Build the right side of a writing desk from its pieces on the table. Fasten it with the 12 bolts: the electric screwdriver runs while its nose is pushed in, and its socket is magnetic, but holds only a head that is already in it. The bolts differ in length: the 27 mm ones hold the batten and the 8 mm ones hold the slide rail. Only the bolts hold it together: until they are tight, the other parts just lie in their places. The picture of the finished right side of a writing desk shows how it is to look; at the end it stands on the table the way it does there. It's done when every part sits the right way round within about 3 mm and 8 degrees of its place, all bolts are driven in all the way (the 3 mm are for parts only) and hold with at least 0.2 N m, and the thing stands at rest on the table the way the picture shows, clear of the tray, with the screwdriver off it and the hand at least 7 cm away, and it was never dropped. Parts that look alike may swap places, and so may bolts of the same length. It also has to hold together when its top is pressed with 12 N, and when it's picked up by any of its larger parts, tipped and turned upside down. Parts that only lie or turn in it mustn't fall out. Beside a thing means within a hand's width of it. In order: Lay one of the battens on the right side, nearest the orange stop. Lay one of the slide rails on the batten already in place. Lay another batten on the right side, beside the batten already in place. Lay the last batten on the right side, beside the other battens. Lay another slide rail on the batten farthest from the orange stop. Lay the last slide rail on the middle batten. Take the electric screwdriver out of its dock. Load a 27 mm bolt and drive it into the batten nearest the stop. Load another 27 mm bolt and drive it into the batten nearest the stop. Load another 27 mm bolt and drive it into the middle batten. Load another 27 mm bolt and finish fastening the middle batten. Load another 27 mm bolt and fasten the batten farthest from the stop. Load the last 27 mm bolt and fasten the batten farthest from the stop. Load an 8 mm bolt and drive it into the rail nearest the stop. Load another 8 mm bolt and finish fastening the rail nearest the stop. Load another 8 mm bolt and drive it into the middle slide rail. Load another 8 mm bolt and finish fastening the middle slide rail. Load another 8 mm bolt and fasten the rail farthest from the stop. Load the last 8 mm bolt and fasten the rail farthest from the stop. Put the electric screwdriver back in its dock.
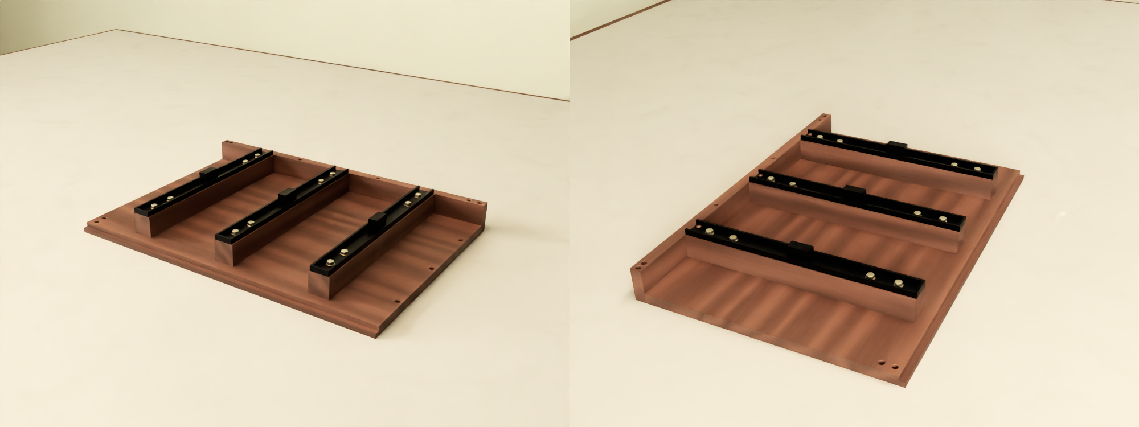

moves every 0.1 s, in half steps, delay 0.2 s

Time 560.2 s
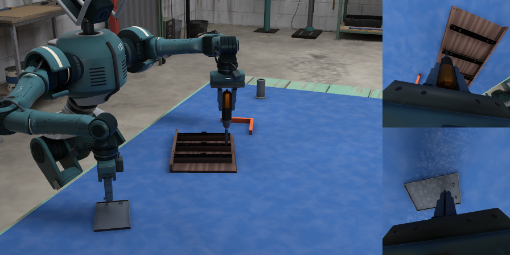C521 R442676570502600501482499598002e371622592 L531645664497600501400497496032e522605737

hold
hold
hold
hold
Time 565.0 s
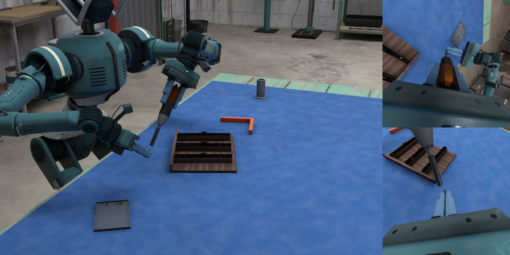C521 R468659605567566533558480421002e356628595 L483628627458577452429439464032e517609723

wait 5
L500500498495508495500
L501502494487526484500
L503504491479542475500
L503506491472554466500
L499506492471558464500
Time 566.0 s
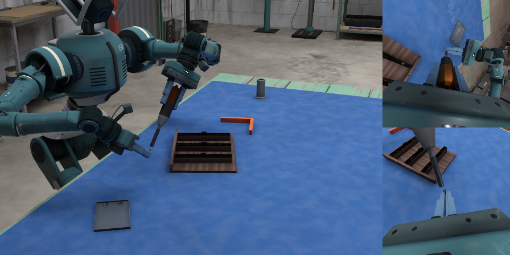C521 R468659605567567533558480421002e356628595 L483629626458577452420444479032e516609722

L497506492474552468500
R500498500 L497506494482536479500
R500498500 L496502499492518489500
L496498499500498500500
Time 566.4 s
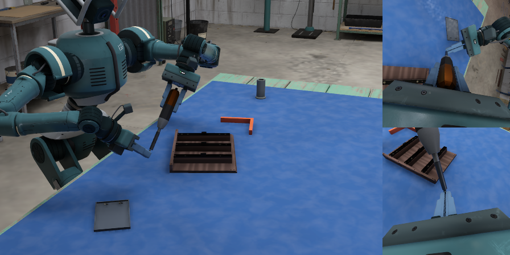C521 R468659605567567533558480421002e356628595 L483630623459578453409465522032e515611720

L495496497508482511500
L497498496516468522500
L498496498524450530500
L498496500527440538500
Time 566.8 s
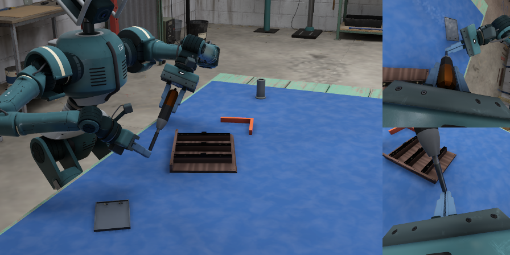C521 R468658605567567533558480421002e356628595 L482630623459578454409462517032e515611719

L498498502527438540500
L500500502530434542500
L500498502532432543500
L500498500534430545500
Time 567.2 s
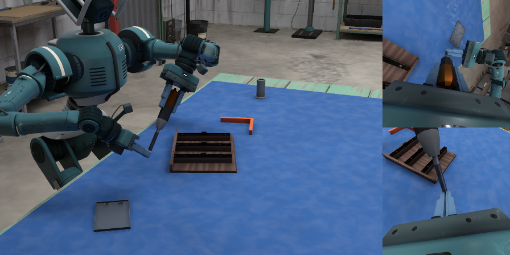C521 R468658605567567533558480421001e356628595 L482630624459577451427440467032e515610720

L500500500534428545500
L500500500527442536500
L500500500513472518500
hold
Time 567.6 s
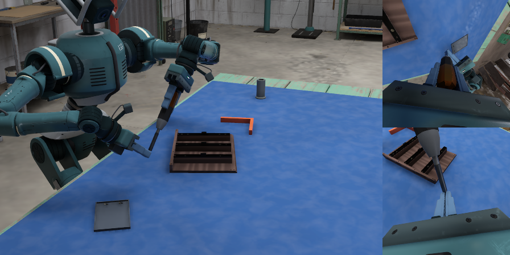C521 R468658605567567533558479421002e356628595 L482631624460576449477438425032e516609721

hold
L500498500500500500500
hold
L500498500497506496500
L500498500484530480500
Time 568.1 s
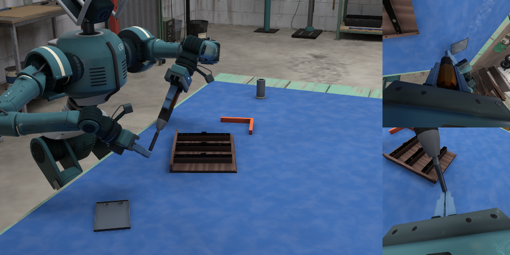C521 R468658605567567533558480421001e356628595 L481631624460576449486440421032e516608721

L500500500471558464500
L500500500466572455500
L500500500463576454500
L500500500461578452500
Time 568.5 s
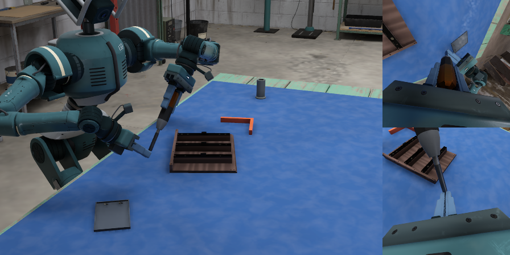C521 R468659605567567532558480421001e356628595 L482631624459577451452436440032e516609720

L500500500461578452500
L500500500463576454500
L500500500468566459500
L500500500484532480500
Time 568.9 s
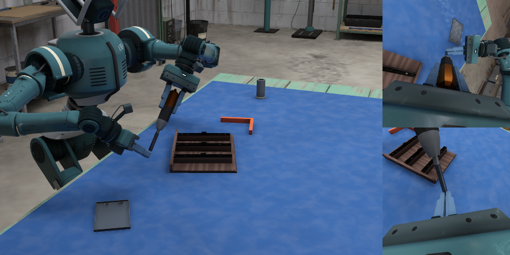C521 R468659605567567532558479421001e356628595 L482631623459578453412453499032e515611720

L500498500500498502500
L500498500503490508500
hold
hold
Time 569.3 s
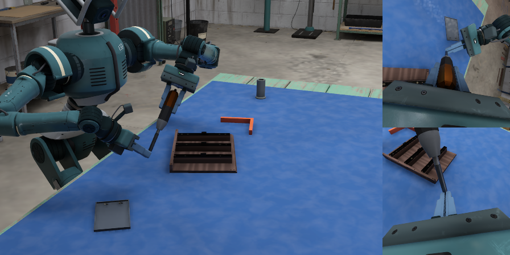C521 R468659605567567533558480421002e356628595 L483631623459578454409463519032e515612719

L498498500500500500500
hold
hold
R500502500500500500514
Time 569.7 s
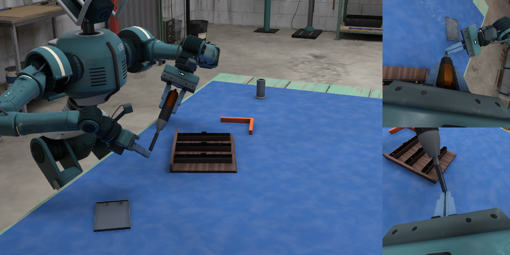C521 R468658605567567533558480421002e356628595 L483630623459578453409463518032e515612719

R500500500500500500507
hold
R500500500
hold
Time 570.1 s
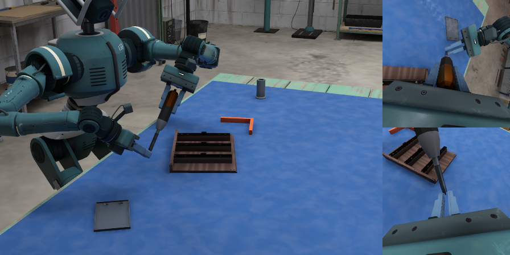C521 R468658605567567533558479422007e356628595 L482631623459578454409463518032e515612719

hold
L500498500
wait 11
R498498500
R496496499
R491492495502502502500 L501498506500500500500
R486490492503504504500 L504498511504500497500
R484492489510514510500 L507502531511498492500
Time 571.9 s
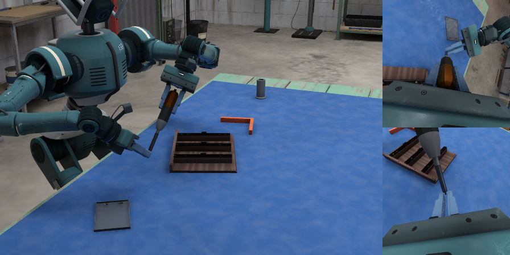C521 R468658605567567533558480421007e355627595 L482631623459578454409463518032e515612719

R483496483522528519500 L512506557520496486500
R482504481531542529500 L518510580529494481500
R482510479539554538500 L523512599538494475500
R482514477541558539500 L523512608540494473500
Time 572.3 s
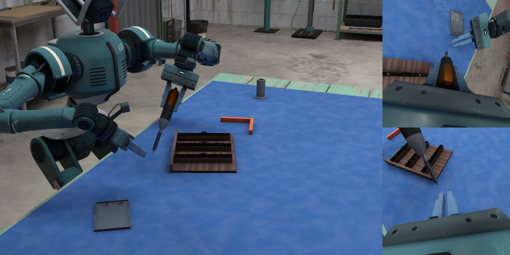C521 R464657602565569531550491414007e353625596 L484632630464584460407467514032e517609722

R482516477541562539500 L521510610540492473500
R482514479539566540500 L517510599536492475500
R484514478535568539500 L513512577529496481500
R484514476533570537500 L509514551520498486500
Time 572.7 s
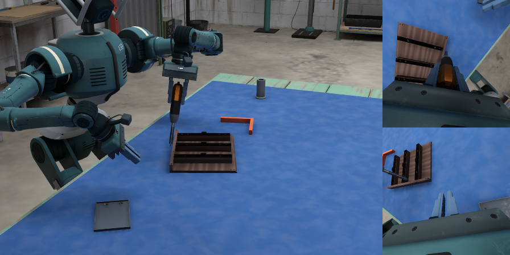C521 R460660597556578528506530405007e354624595 L489634653485598486401485501032e519601730

R482514477533572537500 L504516526511498492500
R482512477531572535500 L499512508
R483514474528574532500 L500508500
R483514474526576532500
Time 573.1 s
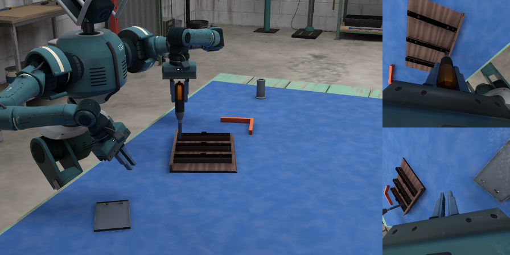C521 R456663592545586523448546428007e357623594 L491638665496600501400496497032e520599732

R482514477524578532500e513490496 L500500500
R482514479519578529500
R482512477517580527500
R482512477515580528500
